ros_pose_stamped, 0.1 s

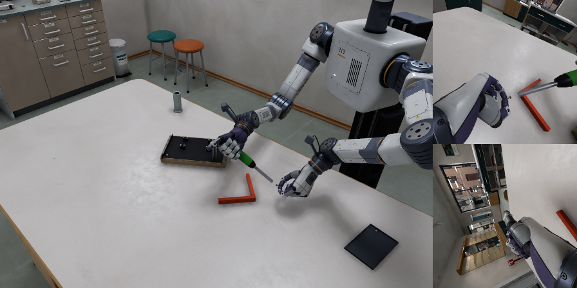R 664 116 238, 29 82 48, 78 9 -62, 0, tips 54 100 78, 22 35 62, 5 29 63, -11 30 68, -28 41 75. L 505 181 55, 52 -58 -63, -59 -77 23, 0, tips 18 -40 106, 20 -53 107, 6 -45 63, -10 -43 56, -22 -41 51. Base. Camera 1034 867 856, -32 -74 -59, -92 39 0
right_pose: {position: {x: 0.6637, y: 0.1156, z: 0.2381}, orientation: {x: -0.496, y: -0.109, z: -0.458, w: 0.729}}
right_gripper: {position: 0.0000}
right_thumb: {thumb_x: 0.0541, thumb_y: 0.1004, thumb_z: 0.0778}
right_index: {index_x: 0.0223, index_y: 0.0345, index_z: 0.0616}
right_middle: {middle_x: 0.0054, middle_y: 0.0289, middle_z: 0.0626}
right_ring: {ring_x: -0.0107, ring_y: 0.0301, ring_z: 0.0682}
right_little: {little_x: -0.0280, little_y: 0.0408, little_z: 0.0747}
left_pose: {position: {x: 0.5046, y: 0.1808, z: 0.0554}, orientation: {x: 0.869, y: -0.243, z: 0.363, w: 0.234}}
left_gripper: {position: 0.0000}
left_thumb: {thumb_x: 0.0178, thumb_y: -0.0399, thumb_z: 0.1055}
left_index: {index_x: 0.0196, index_y: -0.0528, index_z: 0.1072}
left_middle: {middle_x: 0.0064, middle_y: -0.0447, middle_z: 0.0629}
left_ring: {ring_x: -0.0100, ring_y: -0.0428, ring_z: 0.0558}
left_little: {little_x: -0.0217, little_y: -0.0415, little_z: 0.0509}
base: {forward: 0.0000, left: 0.0000, turn_left: 0.000}

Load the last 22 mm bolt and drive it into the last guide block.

right_pose: {position: {x: 0.6638, y: 0.1157, z: 0.2388}, orientation: {x: -0.498, y: -0.108, z: -0.456, w: 0.729}}
right_index: {index_x: 0.0225, index_y: 0.0355, index_z: 0.0607}
right_middle: {middle_x: 0.0055, middle_y: 0.0320, middle_z: 0.0587}
right_ring: {ring_x: -0.0109, ring_y: 0.0322, ring_z: 0.0642}
right_little: {little_x: -0.0280, little_y: 0.0409, little_z: 0.0727}
left_pose: {position: {x: 0.5064, y: 0.1801, z: 0.0574}, orientation: {x: 0.869, y: -0.243, z: 0.363, w: 0.234}}
left_thumb: {thumb_x: 0.0181, thumb_y: -0.0434, thumb_z: 0.1038}
left_index: {index_x: 0.0199, index_y: -0.0496, index_z: 0.1055}
left_middle: {middle_x: 0.0064, middle_y: -0.0446, middle_z: 0.0631}
left_ring: {ring_x: -0.0102, ring_y: -0.0430, ring_z: 0.0554}
left_little: {little_x: -0.0212, little_y: -0.0412, little_z: 0.0511}
